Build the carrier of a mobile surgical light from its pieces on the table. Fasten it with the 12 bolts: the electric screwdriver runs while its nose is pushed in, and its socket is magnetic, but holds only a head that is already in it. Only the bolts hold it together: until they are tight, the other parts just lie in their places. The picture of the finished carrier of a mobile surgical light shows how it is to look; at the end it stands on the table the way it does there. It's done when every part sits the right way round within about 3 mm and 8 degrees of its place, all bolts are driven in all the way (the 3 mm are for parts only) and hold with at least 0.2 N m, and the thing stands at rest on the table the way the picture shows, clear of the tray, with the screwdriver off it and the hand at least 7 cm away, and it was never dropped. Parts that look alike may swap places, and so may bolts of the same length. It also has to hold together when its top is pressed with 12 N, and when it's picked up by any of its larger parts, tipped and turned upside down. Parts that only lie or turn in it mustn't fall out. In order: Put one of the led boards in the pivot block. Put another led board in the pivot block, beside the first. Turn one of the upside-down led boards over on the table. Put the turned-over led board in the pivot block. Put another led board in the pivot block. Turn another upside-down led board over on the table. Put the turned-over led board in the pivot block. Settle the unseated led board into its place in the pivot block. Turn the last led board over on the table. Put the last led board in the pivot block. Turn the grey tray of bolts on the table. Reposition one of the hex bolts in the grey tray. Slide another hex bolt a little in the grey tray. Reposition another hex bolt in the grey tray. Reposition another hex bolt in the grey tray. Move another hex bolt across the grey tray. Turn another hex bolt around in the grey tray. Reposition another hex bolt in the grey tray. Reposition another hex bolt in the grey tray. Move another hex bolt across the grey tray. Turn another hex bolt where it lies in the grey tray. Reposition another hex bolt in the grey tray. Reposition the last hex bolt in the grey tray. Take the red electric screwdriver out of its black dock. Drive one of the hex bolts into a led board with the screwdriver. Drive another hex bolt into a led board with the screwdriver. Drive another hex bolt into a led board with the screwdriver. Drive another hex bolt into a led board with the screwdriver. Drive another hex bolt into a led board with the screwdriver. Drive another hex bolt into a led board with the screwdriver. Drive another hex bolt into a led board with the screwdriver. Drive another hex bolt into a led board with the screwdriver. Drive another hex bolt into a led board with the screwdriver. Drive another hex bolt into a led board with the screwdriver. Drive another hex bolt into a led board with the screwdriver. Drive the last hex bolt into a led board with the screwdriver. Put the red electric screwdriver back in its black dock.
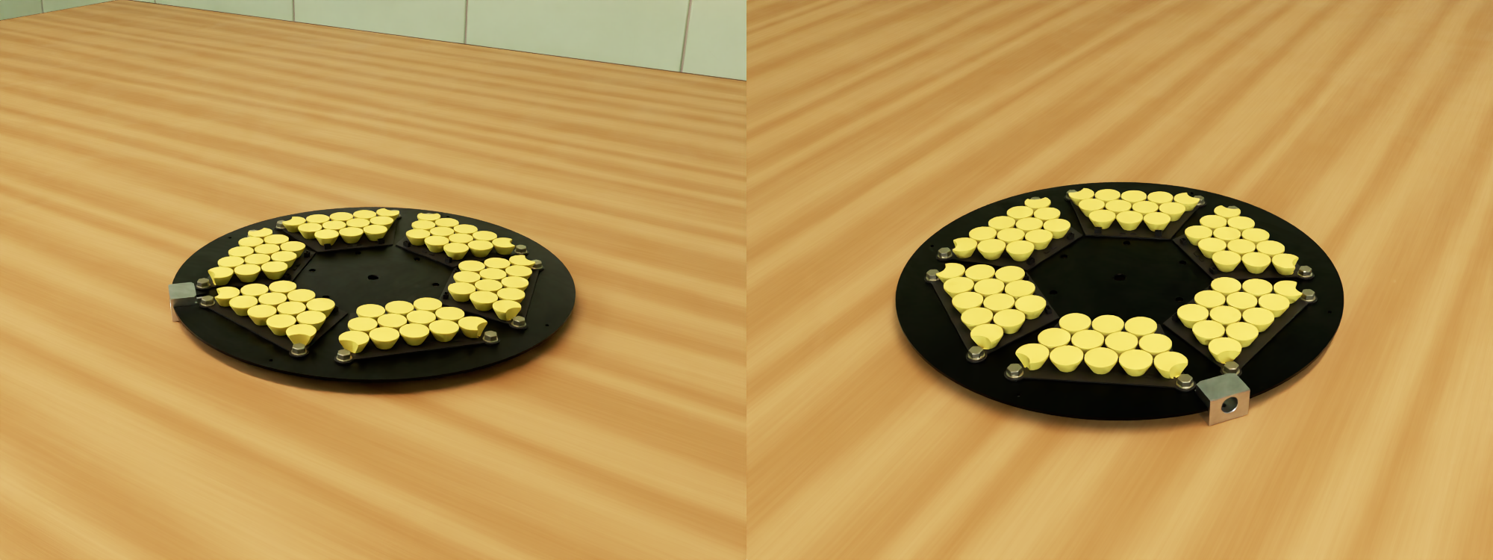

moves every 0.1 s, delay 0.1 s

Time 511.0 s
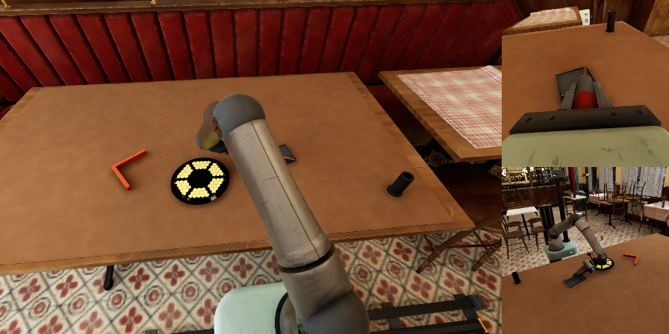C551 R516654396593538504504501400030e494569339

R503501499
R499500499
R496497499
R493495499
R489492501
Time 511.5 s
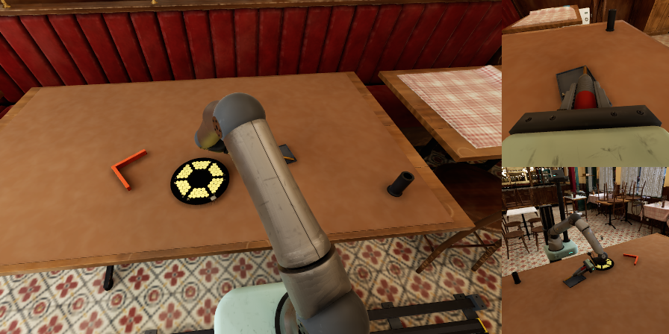C551 R515654395592539503503501400030e494568338

R484491503
R480491504
R480493505
R484496504
hold
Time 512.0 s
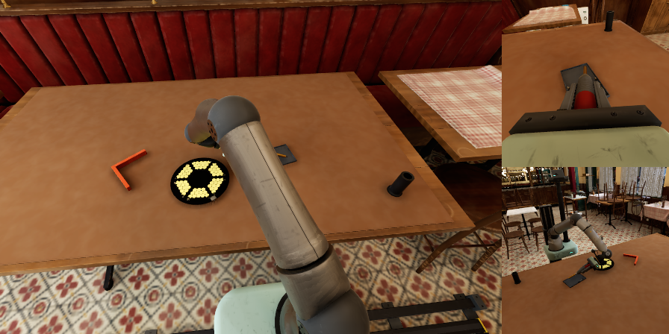C551 R505650397592540502502500400030e491571338

R499499500
hold
hold
hold
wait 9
R499495500
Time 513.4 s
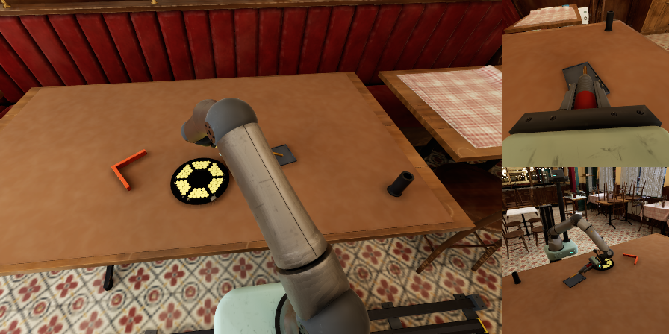C551 R504649397592540502502501400030e490571338

R499487500
R494480499500499503500
R484476496500497510500
R477477494500496515500
R474481494499495517500
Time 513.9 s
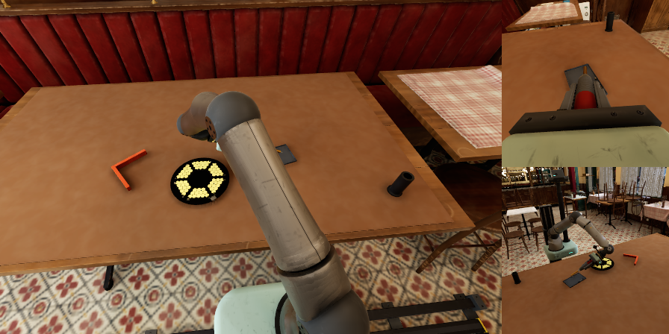C551 R499640396587549505505501400030e494560333

R475485495498495517500
R476485496498496517500
R477485497498496517500
R477487496498495517500
R477488496498495518500
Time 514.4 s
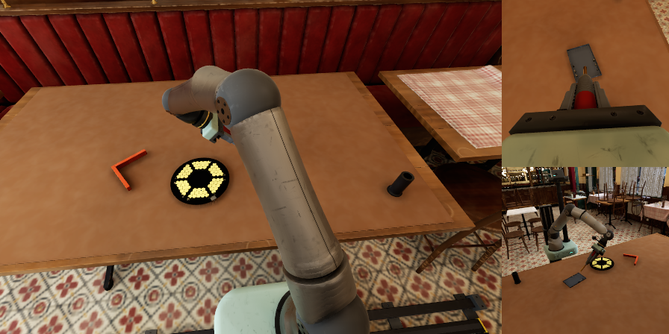C551 R486632394566575510514501401030e501549326

R479489497497495518500
R480490498496495517500
R479491499496495517500
R479492499496495518500
R480493499496495518500
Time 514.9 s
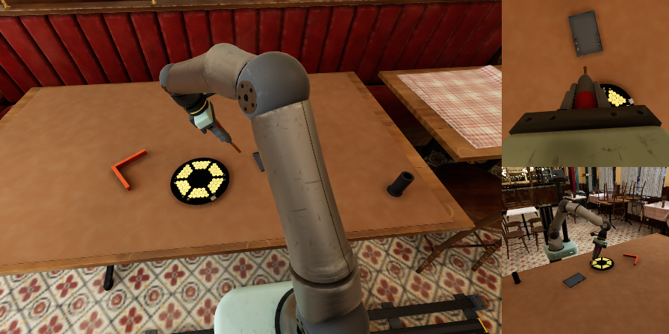C551 R474627392536593509524501403030e510543323

R481494500495496517500
R481496501495496517500
R482499502495495517500
R483503502494495516500
R486510502495496512500
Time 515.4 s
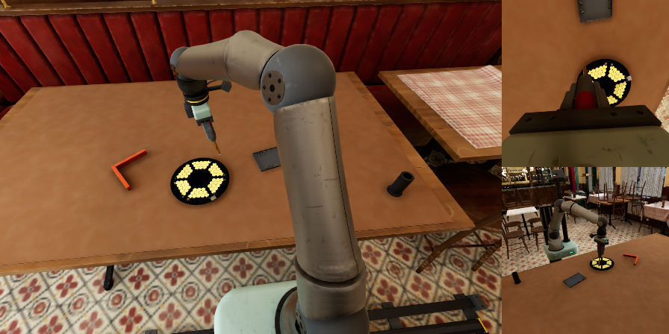C551 R464625393503600502532501405030e518543326

R493516501498498507500
R498515499
hold
hold
R501499500
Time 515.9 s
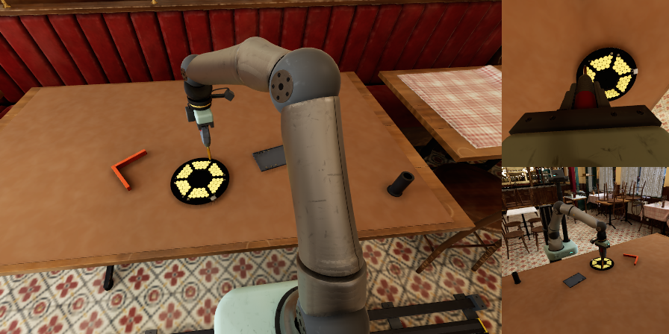C551 R461631393494600498535501406030e519545328

hold
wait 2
R499502500
R499506500
R499507500
R500504499
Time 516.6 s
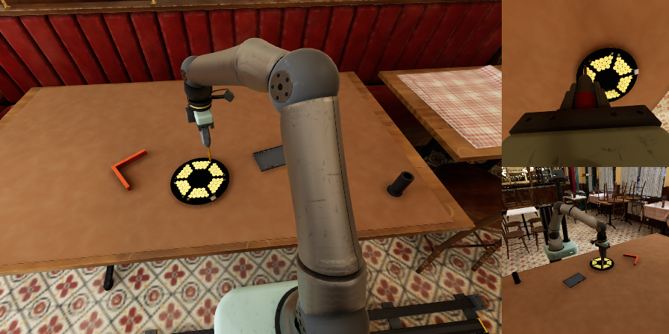C551 R461633393494600498535501406030e519545329

R500503500
R500503501
R499502500
R500502500
hold
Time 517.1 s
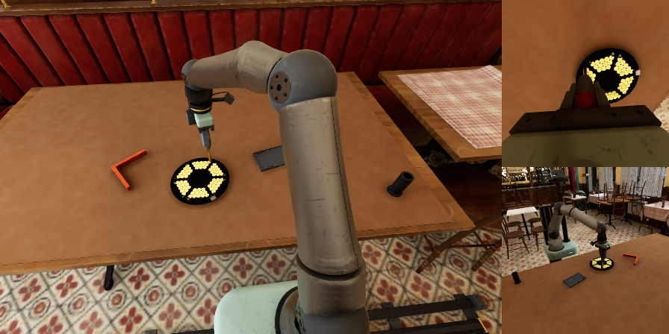C551 R461634393494600498535501406030e518546329

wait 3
R499501500
hold
R499503500
R499507500
R499508500
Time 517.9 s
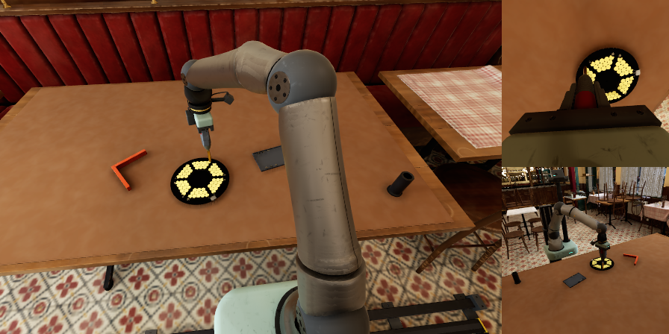C551 R460635393494600498535500406030e518546330

hold
hold
R500504499
hold
hold
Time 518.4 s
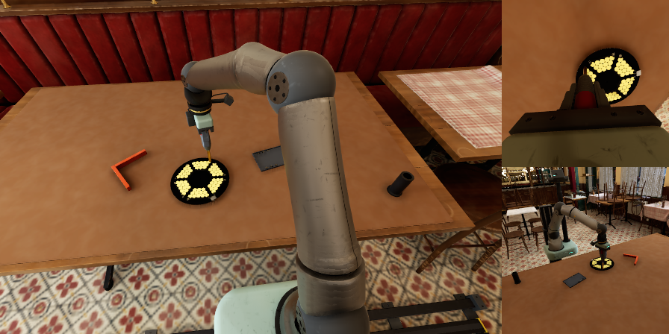C551 R461635393494600499535501406030e518546330

R500504500
hold
hold
hold
R500502500
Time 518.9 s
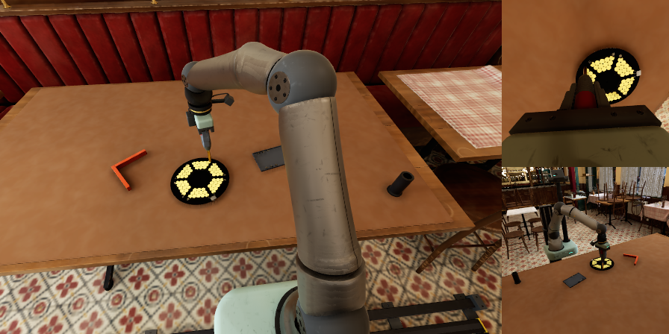C551 R461635393494600499535501406030e518546330

R500499500
R499499499
hold
hold
R500501500
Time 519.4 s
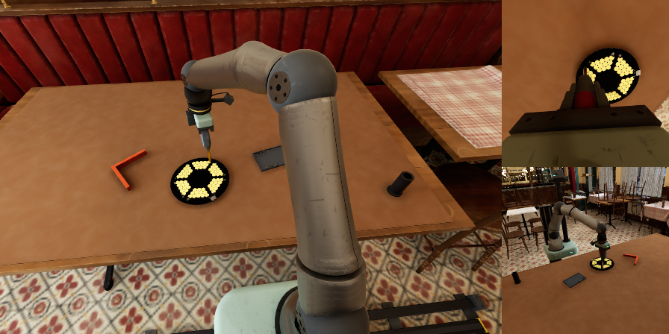C551 R461634393494600499535501406030e518545329

hold
hold
R500504499
R499509498501500500500
R499512497502500500500
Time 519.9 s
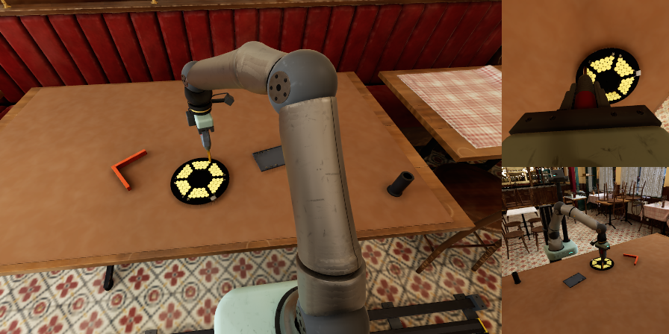C551 R460635393494600500535502406030e518545329

R499514497502500500500
R499516497501500500500
R499518498501500500500
R499519498500500500500
hold
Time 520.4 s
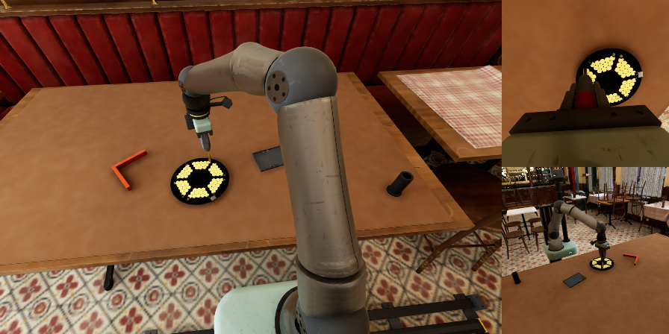C551 R460636392496600505535506406030e517544328

hold
hold
hold
hold
hold
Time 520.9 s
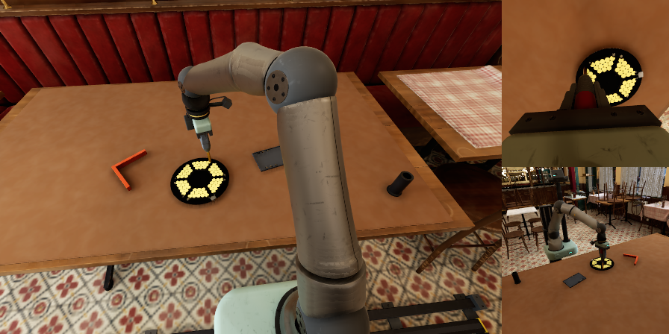C551 R460636392496600505535506406030e517544327

hold
hold
hold
hold
hold
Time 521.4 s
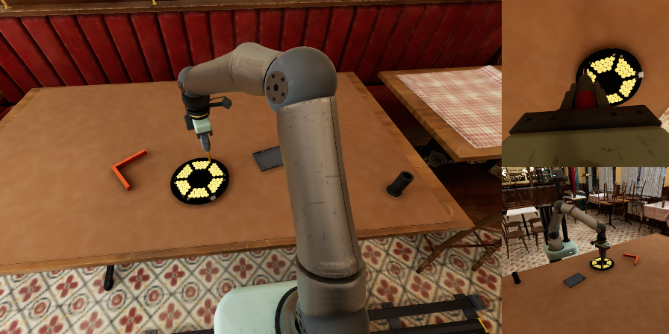C551 R460636392496600505535506406030e517544327

hold
hold
hold
hold
hold
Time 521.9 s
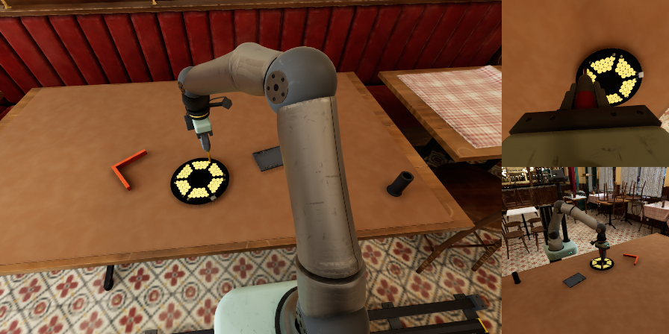C551 R460636392496600505536506407030e517544327

hold
hold
R500515500
R500510500
R500505500
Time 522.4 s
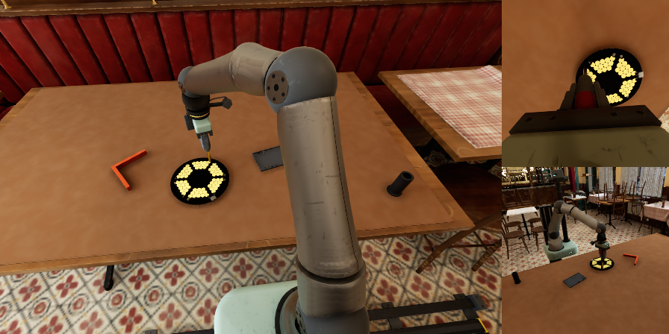C551 R460636392496600504535505406030e517544327

R500501500
R500498500
R500499500
R501500500500500501500
R503500499501500504500
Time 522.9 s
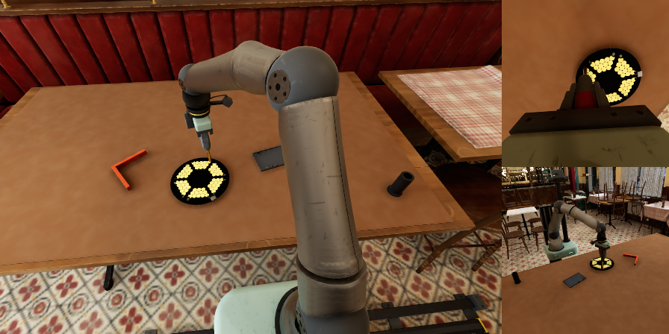C551 R460635391495600504535505406030e518543327

R506500497503500507500e518492494
R510500496505500510500
R512500496505500513500
R513501495505499514500
R513501495506499513500
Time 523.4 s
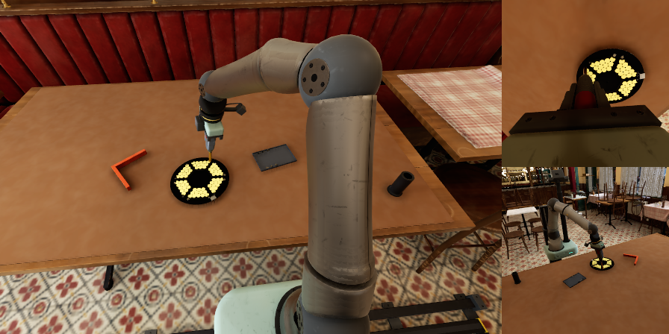C551 R466635389474596512532521408030e531537321

R512502496506500512500
R509502497504500509500
R506502498502499506500
R503499498502500503500
R502493499501500502500
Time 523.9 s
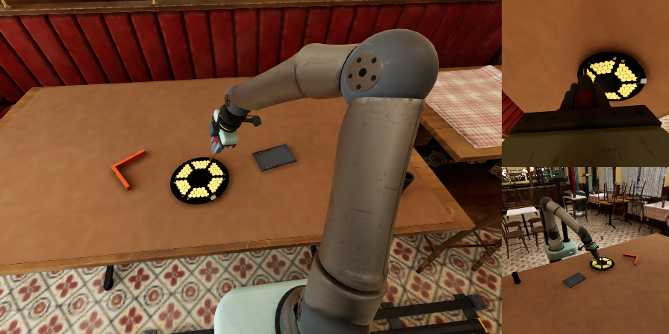C551 R470636388459589519529532410030e541535318

R500488499
R501487500
R500489499
hold
hold
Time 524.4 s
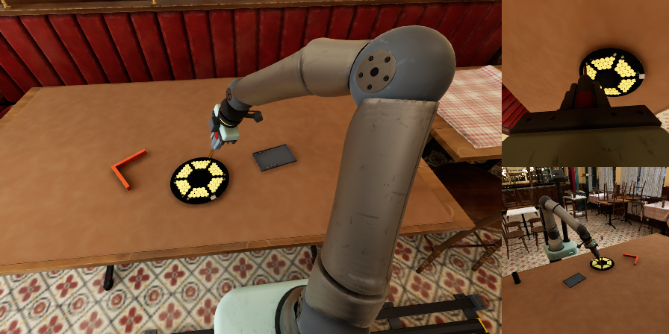C551 R470631387459589519529533410030e542534315

hold
hold
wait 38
R500495500500500499500
R501487500500500497500
R502485500501499493500
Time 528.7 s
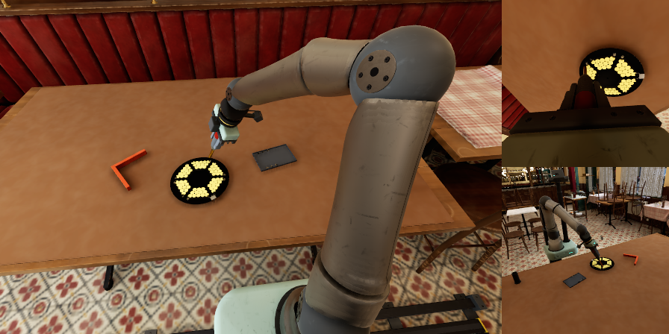C551 R470630387460590519529532410030e541533314

R505489501502497487500
R508494501503497483500
R508497501504497482500
R508500500505497481500
R508501499505497481500
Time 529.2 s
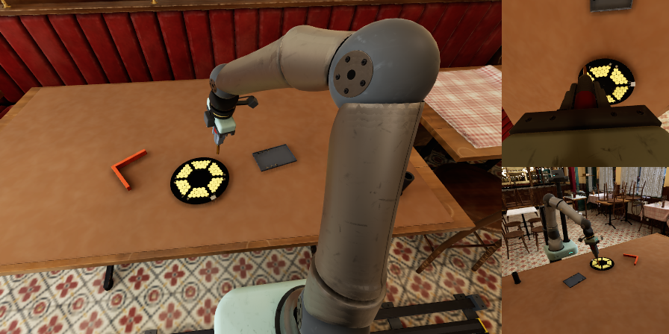C551 R474626388485596522542527413030e530531310

R509502498506497481500
R509504498506497482500
R509506497506496482500
R510507497507496482500
R510507496507497482500
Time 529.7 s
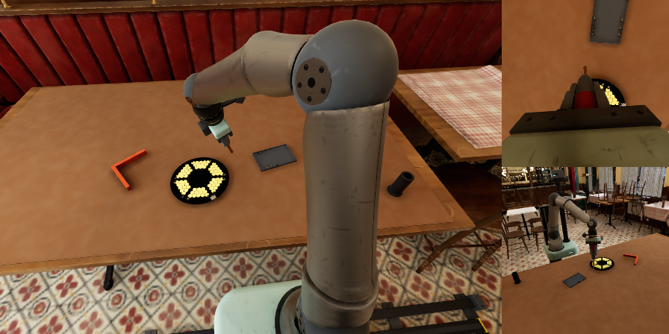C551 R479628387517593533556519419030e521531309

R511508495507497482500
R512510495508497483500
R513511495509496483500
R514512496509496483500
R515512496509497484500
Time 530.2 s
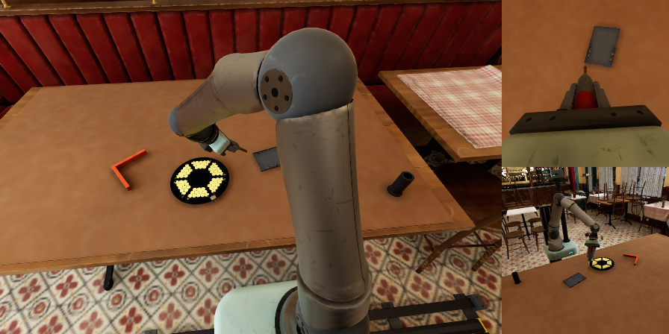C551 R485634384542576549566511425030e511533309

R515513496509497484500
R516513496509497484500
R517515496510497484500
R518518496511497485500
R515520497509497488500
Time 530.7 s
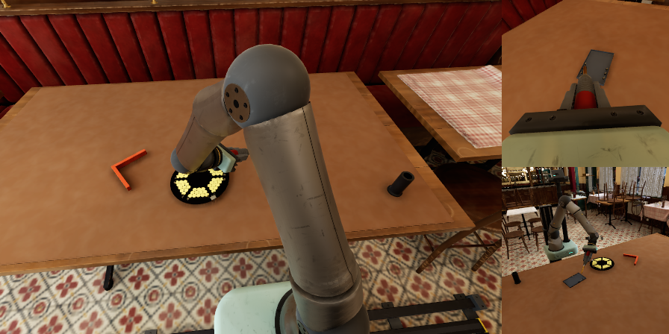C551 R494642383559550564572503431030e500540315

R509520498505498493500
R504517499
R501508500500500499500
hold
R500499499
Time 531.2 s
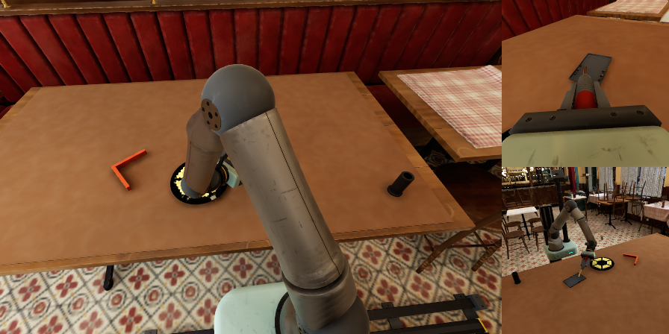C551 R498650382561540568574501433030e495546319

hold
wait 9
R500500501
R501501507
R501502515
R501506516
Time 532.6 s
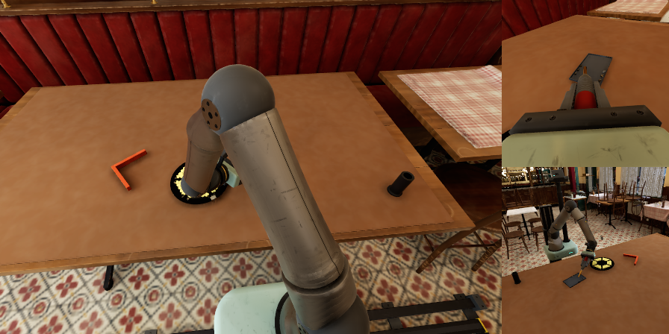C551 R498650384561540568574501433030e496547320

R502509513
R505506509
R509502506
R512500505
R514500505
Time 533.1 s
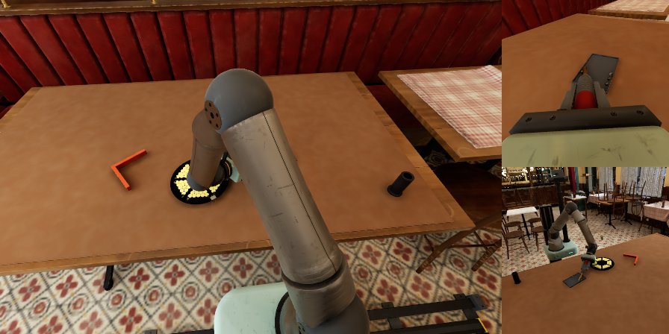C551 R501653390561540568574501433030e496549324

R514500504
R513500504
R513500505
R513500506
R513500506
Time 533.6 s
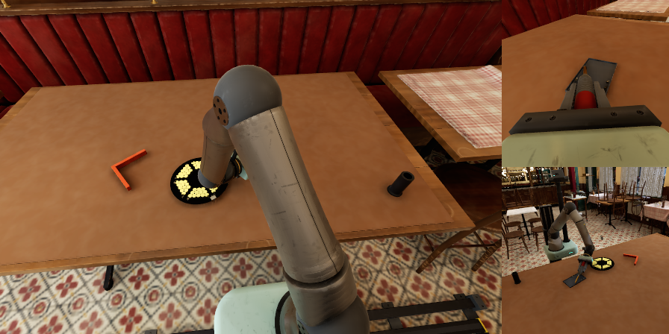C551 R509653393561540568574501433030e500549325

R513500505
R513500505
R512500504
R505500504500503500500
R496500504500507500500
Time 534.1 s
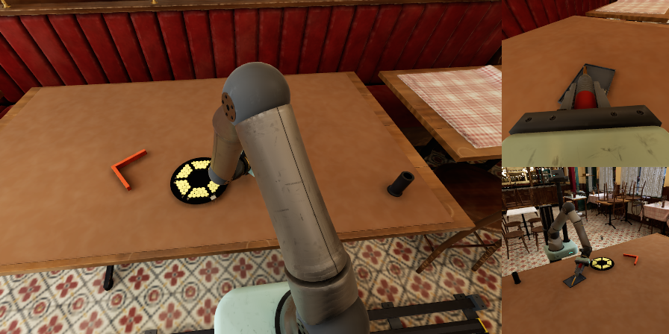C551 R515653396562540568574501432030e502549326

R491500505500508500500
R491501506500508500500
R495502505500506500500
R499502502
R503501501
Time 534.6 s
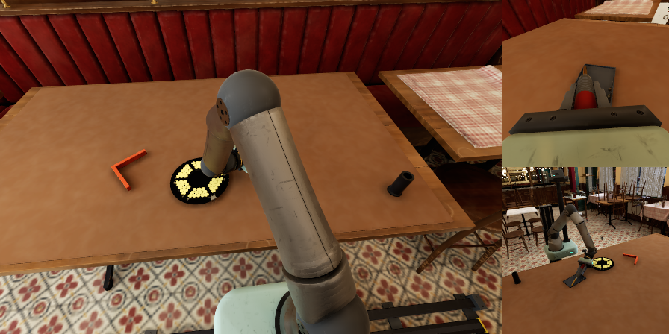C551 R512654398571538559564501423030e499553329

R506501502
R506501503
R505502503
R505503504
R506503505
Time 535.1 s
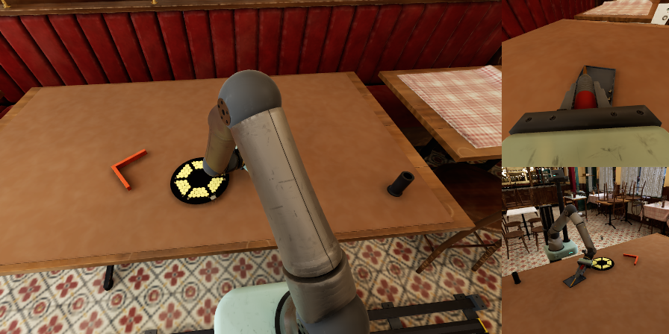C551 R514654400570538560564501423030e499553330

R505503504
hold
hold
hold
hold
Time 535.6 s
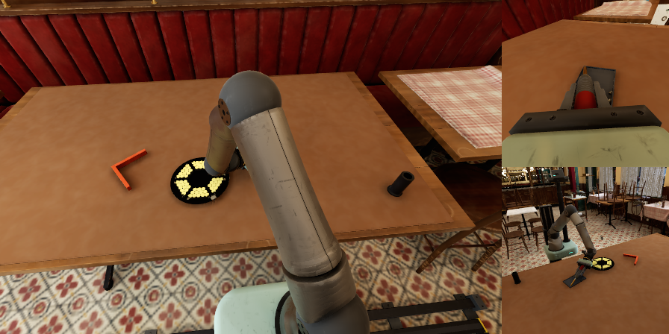C551 R515654400570539560564501424030e500553330

hold
R501500500
R498498498
R497496496
R494494494
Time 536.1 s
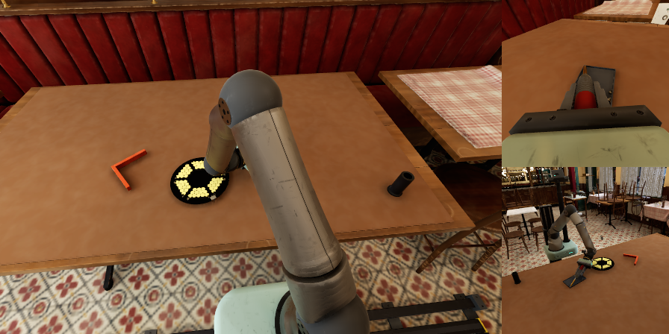C551 R514654399570539559564501423030e500552329

R491490491
R489489486e501492492
R488492484
R490495485
R493497490
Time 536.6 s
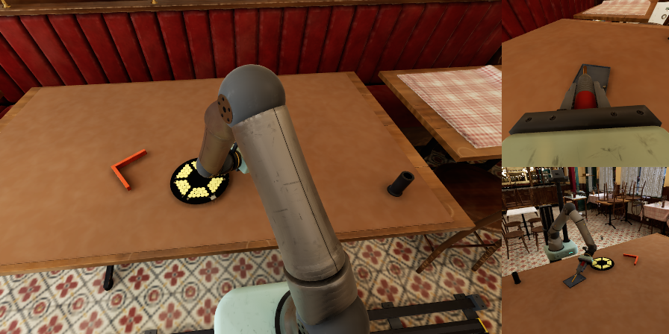C551 R509650393570540559564501423030e499549325

hold
hold
hold
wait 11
R499494499
R498485498
